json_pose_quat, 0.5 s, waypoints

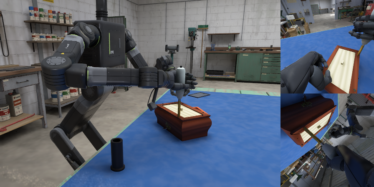R 537 -218 229, 93 36 -9, -37 91 -18, 0, tips 18 66 115, 21 78 126, 4 42 121, -12 59 120, -28 66 108. L 445 -50 132, 0 -51 -86, -100 -1 0, 2, tips 17 -34 107, 18 -59 108, 6 -43 74, -10 -40 66, -21 -39 59. Base. Camera 632 -1066 401, -35 91 -24, 93 36 -1
{"right": {"position": [0.537, -0.218, 0.229], "rotation": [0.671, -0.202, 0.711, 0.062], "gripper": 0.000, "thumb": [0.018, 0.066, 0.115], "index": [0.021, 0.078, 0.126], "middle": [0.004, 0.042, 0.121], "ring": [-0.012, 0.059, 0.120], "little": [-0.028, 0.066, 0.108]}, "left": {"position": [0.445, -0.050, 0.132], "rotation": [0.187, 0.685, -0.679, 0.188], "gripper": 0.002, "thumb": [0.017, -0.034, 0.107], "index": [0.018, -0.059, 0.108], "middle": [0.006, -0.043, 0.074], "ring": [-0.010, -0.040, 0.066], "little": [-0.021, -0.039, 0.059]}, "base": [0.000, 0.000, 0.000]}

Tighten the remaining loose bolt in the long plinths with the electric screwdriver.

{"right": {"position": [0.537, -0.218, 0.226], "rotation": [0.673, -0.201, 0.709, 0.062], "thumb": [0.020, 0.085, 0.103], "index": [0.020, 0.073, 0.126], "middle": [0.006, 0.035, 0.118], "ring": [-0.012, 0.060, 0.120]}, "left": {"position": [0.446, -0.050, 0.132], "middle": [0.006, -0.043, 0.075], "ring": [-0.010, -0.040, 0.067]}}
